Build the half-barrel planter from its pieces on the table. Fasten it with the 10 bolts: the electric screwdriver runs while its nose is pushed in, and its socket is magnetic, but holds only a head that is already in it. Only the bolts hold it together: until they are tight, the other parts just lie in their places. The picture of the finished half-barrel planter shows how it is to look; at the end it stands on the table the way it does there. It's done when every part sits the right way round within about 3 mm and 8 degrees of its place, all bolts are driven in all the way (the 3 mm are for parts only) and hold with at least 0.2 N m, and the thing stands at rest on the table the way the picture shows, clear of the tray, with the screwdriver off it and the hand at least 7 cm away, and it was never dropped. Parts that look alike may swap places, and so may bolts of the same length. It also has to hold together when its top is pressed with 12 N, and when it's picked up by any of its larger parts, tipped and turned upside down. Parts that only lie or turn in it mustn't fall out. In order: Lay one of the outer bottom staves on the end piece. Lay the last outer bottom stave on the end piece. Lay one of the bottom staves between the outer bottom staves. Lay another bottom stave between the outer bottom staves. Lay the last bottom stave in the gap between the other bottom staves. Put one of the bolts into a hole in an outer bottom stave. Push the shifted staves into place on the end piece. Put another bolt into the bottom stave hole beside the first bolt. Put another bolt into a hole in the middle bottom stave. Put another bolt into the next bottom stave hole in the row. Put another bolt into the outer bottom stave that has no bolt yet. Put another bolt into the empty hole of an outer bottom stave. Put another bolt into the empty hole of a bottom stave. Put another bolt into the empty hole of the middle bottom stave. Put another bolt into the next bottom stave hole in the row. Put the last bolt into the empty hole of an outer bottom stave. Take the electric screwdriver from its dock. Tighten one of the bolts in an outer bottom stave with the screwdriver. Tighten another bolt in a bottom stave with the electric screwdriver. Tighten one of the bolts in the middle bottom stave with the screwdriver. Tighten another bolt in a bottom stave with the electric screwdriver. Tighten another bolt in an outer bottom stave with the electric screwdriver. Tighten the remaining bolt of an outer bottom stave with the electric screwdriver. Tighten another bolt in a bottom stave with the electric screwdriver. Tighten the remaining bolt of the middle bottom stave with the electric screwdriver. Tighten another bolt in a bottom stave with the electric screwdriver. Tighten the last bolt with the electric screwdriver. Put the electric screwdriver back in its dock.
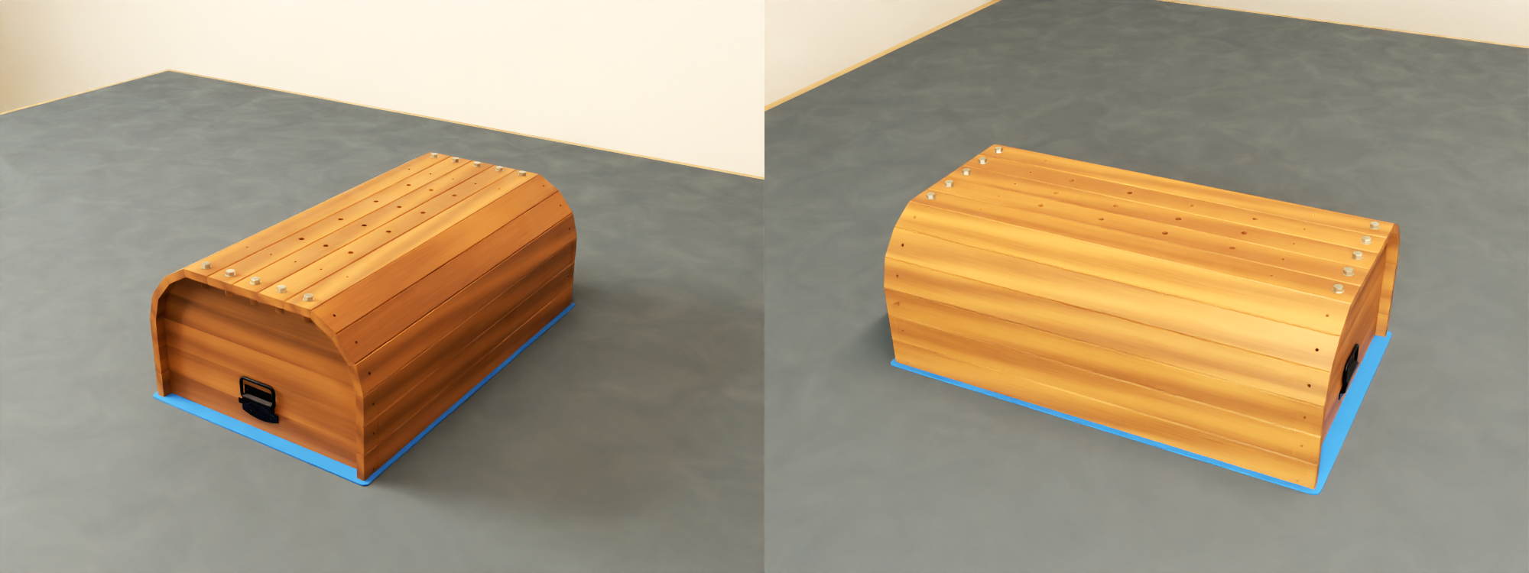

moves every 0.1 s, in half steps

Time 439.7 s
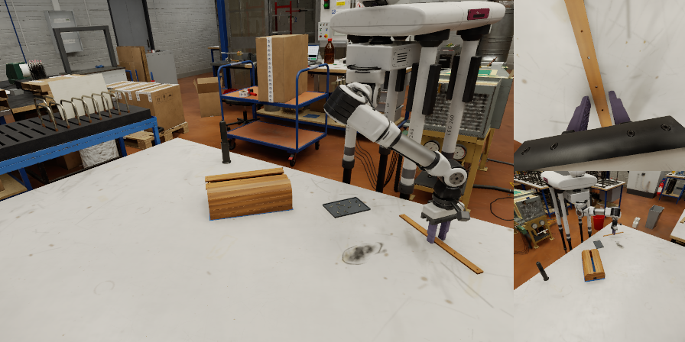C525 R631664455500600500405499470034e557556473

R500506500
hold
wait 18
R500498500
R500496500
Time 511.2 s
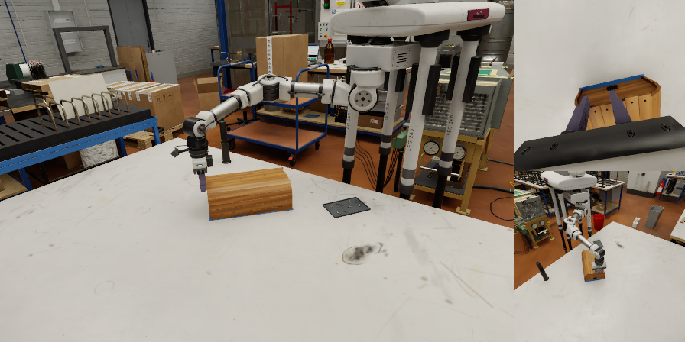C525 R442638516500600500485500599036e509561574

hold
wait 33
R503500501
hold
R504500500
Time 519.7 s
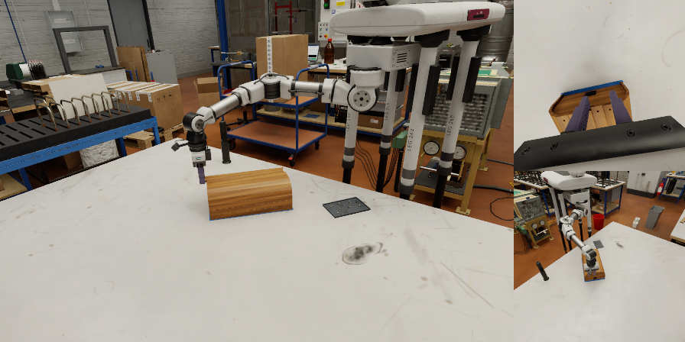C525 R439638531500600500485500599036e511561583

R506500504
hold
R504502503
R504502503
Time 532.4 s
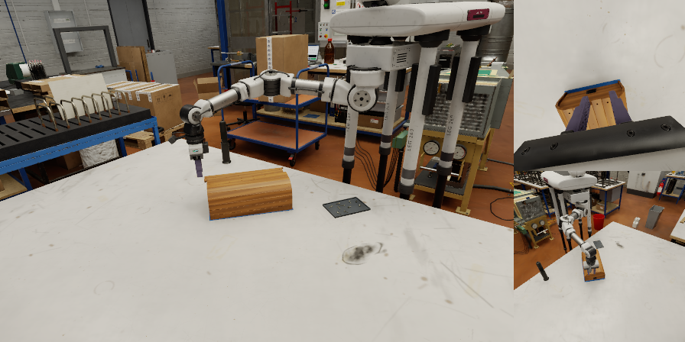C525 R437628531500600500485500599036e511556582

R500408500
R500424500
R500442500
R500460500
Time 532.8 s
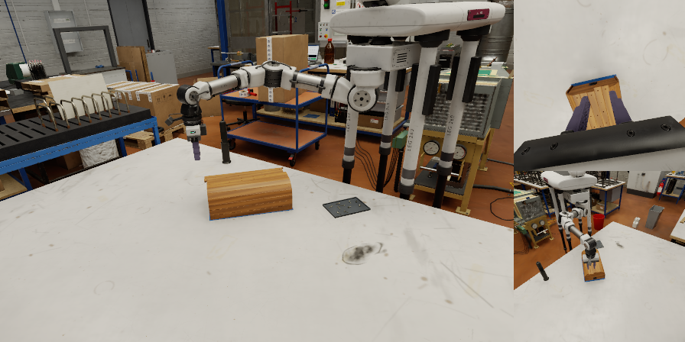C525 R437612531500600500485500599036e513548581

R499474498
R500486500
R500492500
hold
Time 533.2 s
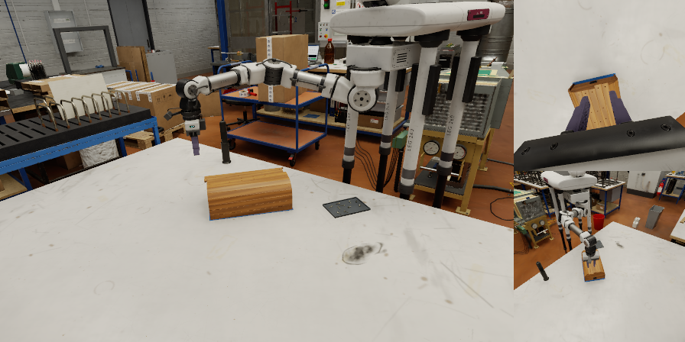C525 R437608531500600500485500599036e513547581

R500498500
hold
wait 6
B498498500
B493493500
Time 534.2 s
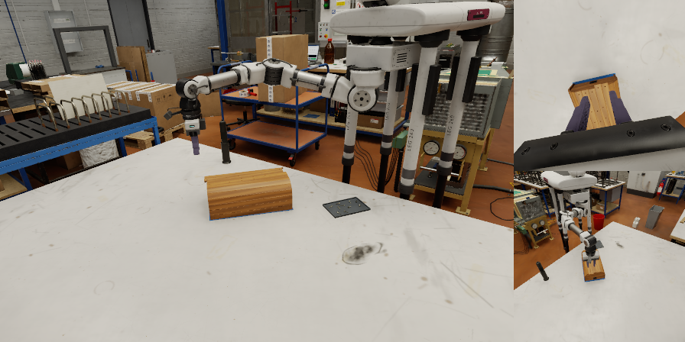C525 R437608531500600500485500599036e513547581

B487487500
B481480500
B475474500
B470469500
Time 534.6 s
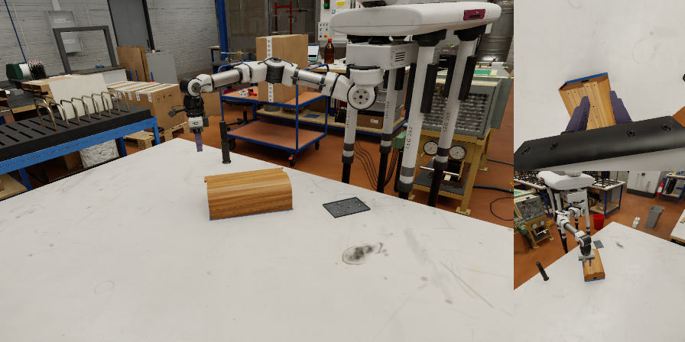C525 R439608541500600500485500599036e515547591

B465465500
B462461500
B459459500
B458457500
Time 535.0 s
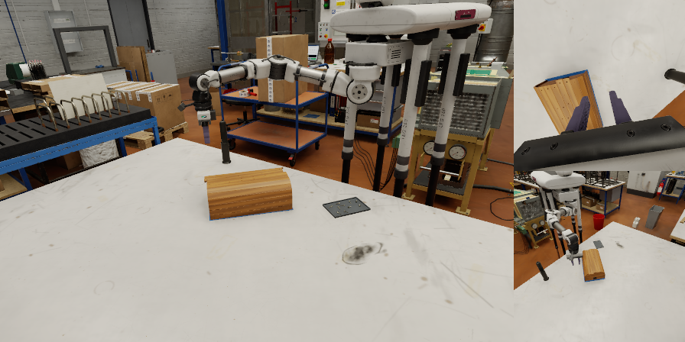C525 R444608562500600500485500599036e520547612

B458456500
R500500500 B458457500
B459459500
B462461500
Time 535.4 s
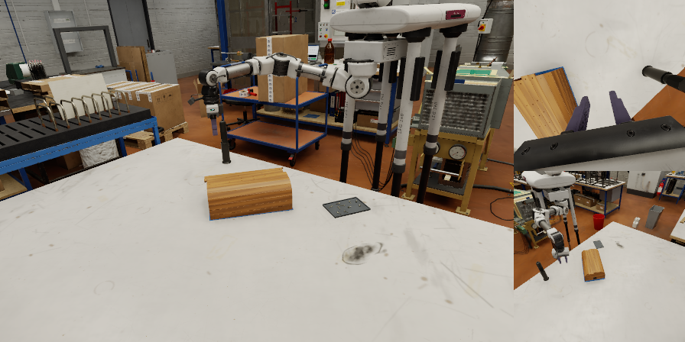C525 R449608587500600500485500599036e525547637

B465464500
B469468500
B474473500
B480479500
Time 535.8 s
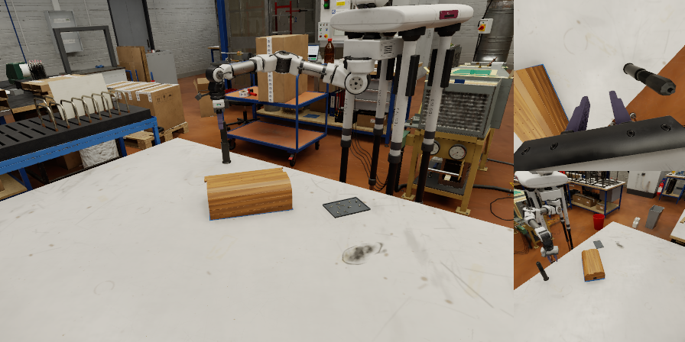C525 R453608605500600500485500599036e529547655

B486485500
B492492500
hold
hold
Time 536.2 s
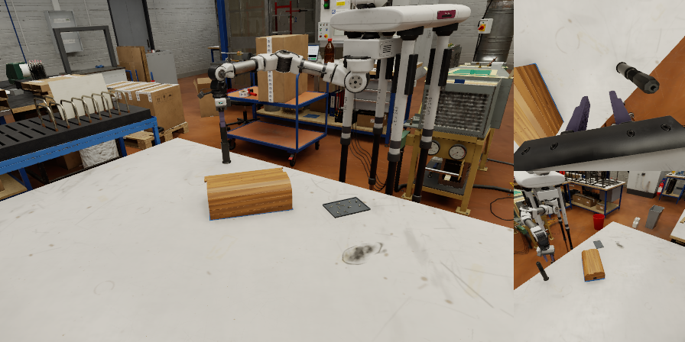C525 R455608611500600500485500599036e530547661

hold
hold
hold
hold
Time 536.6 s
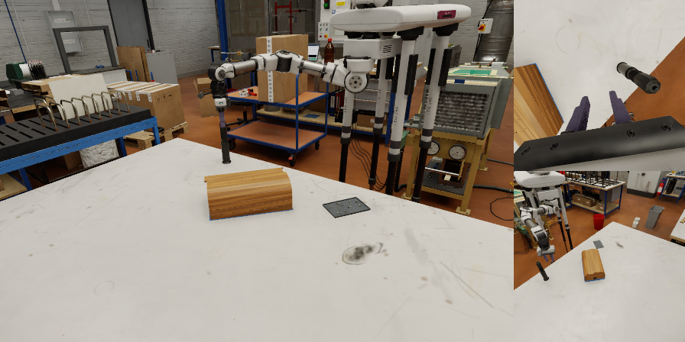C525 R455608611500600500485500599036e530547661

hold
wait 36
R502498499500500500540
R508488494500496500540
R519472484500492500540
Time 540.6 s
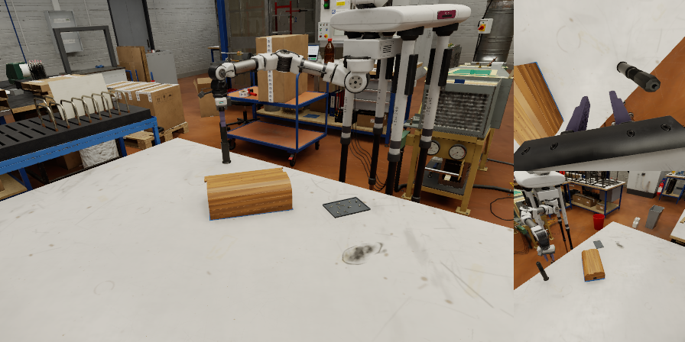C525 R456606610500600500483500599036e530546661

R536456469500484500540
R553446454500478500540
R569454440500472500540
R578470431500468500537
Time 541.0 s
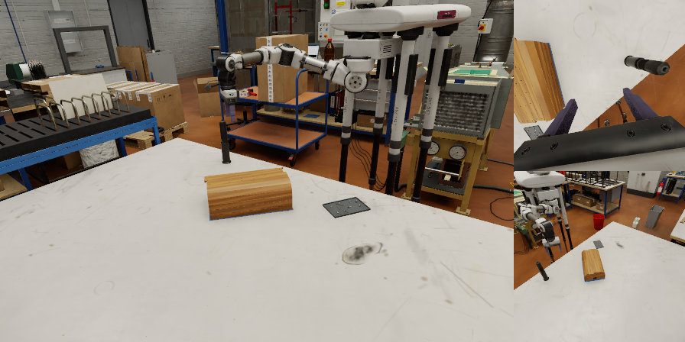C525 R467597600499600500467499594090e533539662

R584484426499464498500
R588490424499462498500e496508497
R589498423499462498500
R589506423500462500500
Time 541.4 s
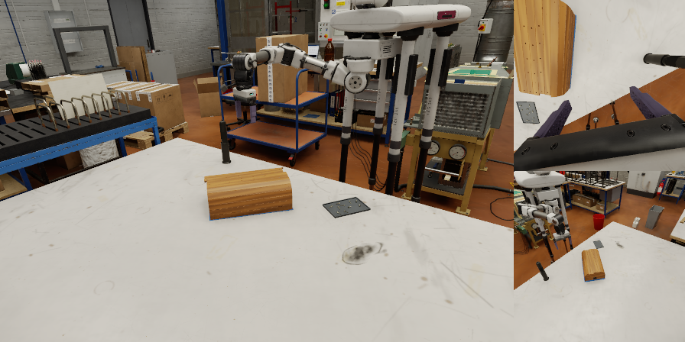C525 R485595584499600500443500582105e533539662

R588510426500464500500
R588514426500464500500
R588518426499464498500
R588522426501464497500
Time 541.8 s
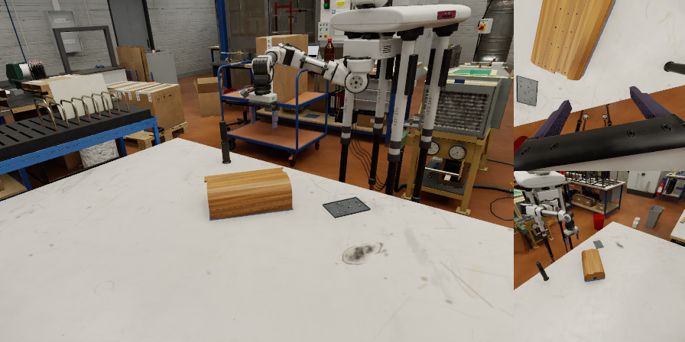C525 R503598568499600500424499565105e531539656

R586524425499464498500e482516453
R584528426500462500500
R584532426500464500500
R585536428500464500500
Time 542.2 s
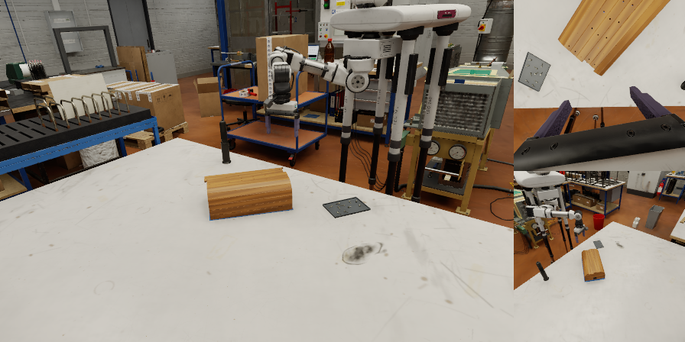C525 R521604553499600500410499543105e528541645

R583536428499466498500
R581538429499466498500
R581542429500466500500
R584546430500466500500
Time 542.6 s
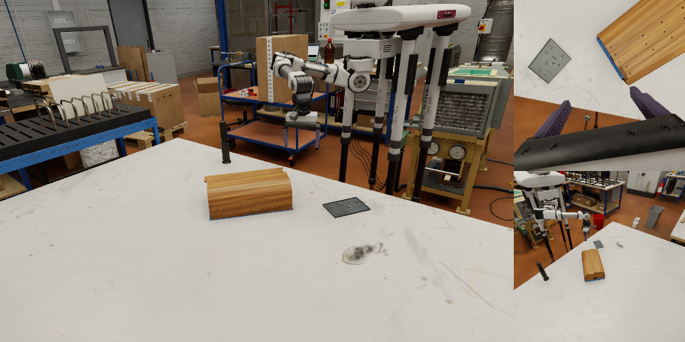C525 R538613538500600501402499519105e526545630

R583550433500466500500
R579554435497466499500
R576558436497468499500
R574560437500470500500
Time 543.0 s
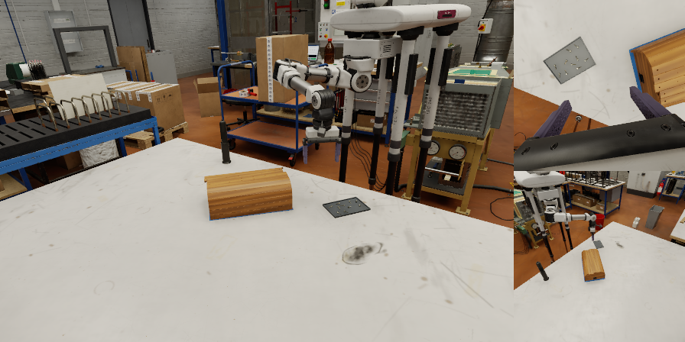C525 R555624525500600500400500496105e527551612

R572564438500470500500
R567568441500470500500
R555572449498476501500
R545572460498480501500
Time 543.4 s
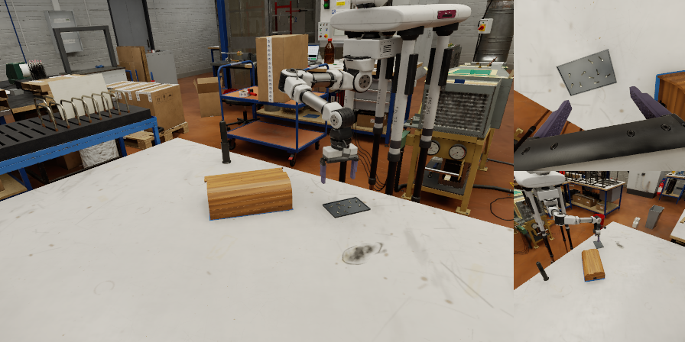C525 R568639513499600500403500477105e532560596

R535560472497486499500
R523544480499490498500
R513530489
R508518494500498500500
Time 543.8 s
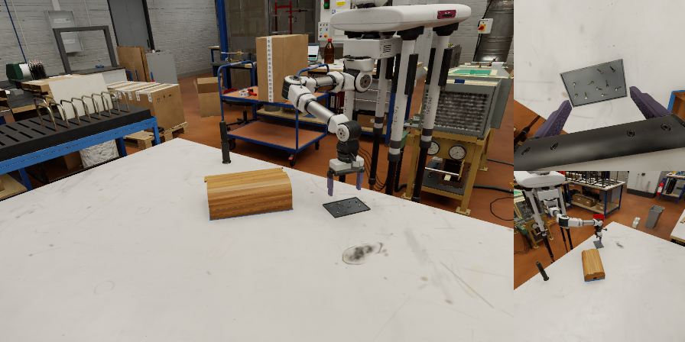C525 R572647510500600500404500471105e535566589

R505510496
R503504496500498500500
hold
hold
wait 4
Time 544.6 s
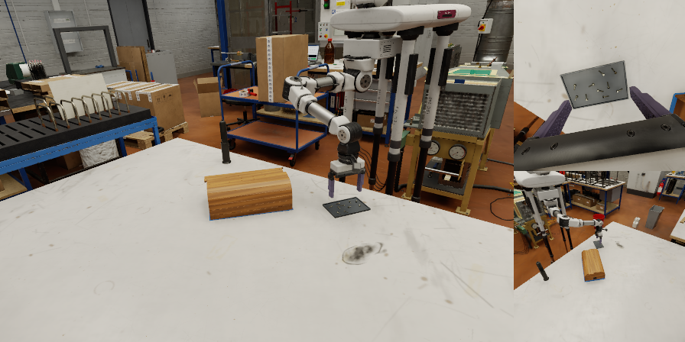C525 R573648509500600500405500470105e535566588

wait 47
R503502501500502500460
R509508505503506501460
R520516508504512500460
R528522511509520500500
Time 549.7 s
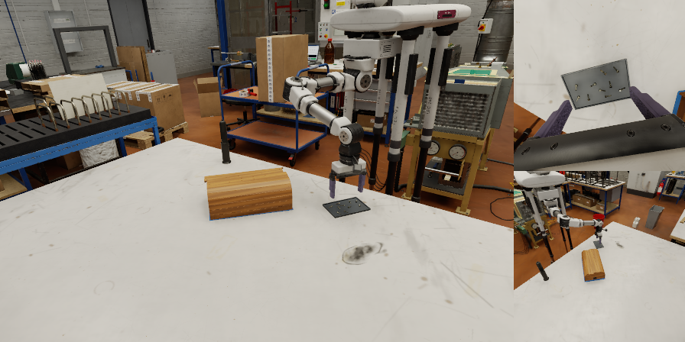C525 R574650510500600502403500474097e536567587

R534526515513528500460
R539528517515536499460
R539530517516538501460
R532526516514532502460
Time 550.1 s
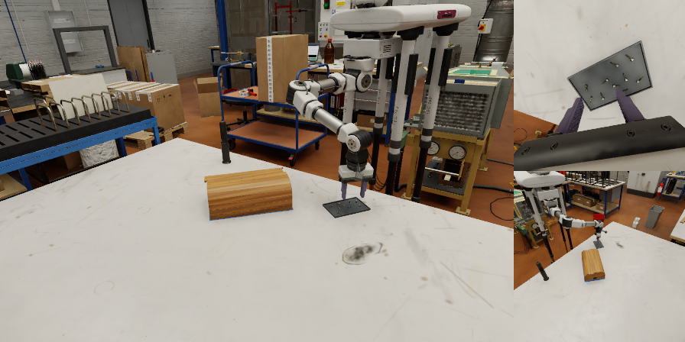C525 R582655513501599512400502497052e539570582

R528522513512524501461
R522516509507518501500
R517512507505512502500
R512508505503508501500
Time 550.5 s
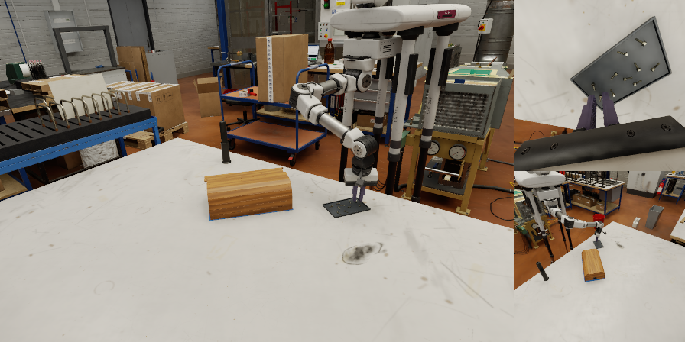C525 R586659515502598518401500511013e542573579

R508506503503504501500
R505504502
hold
hold
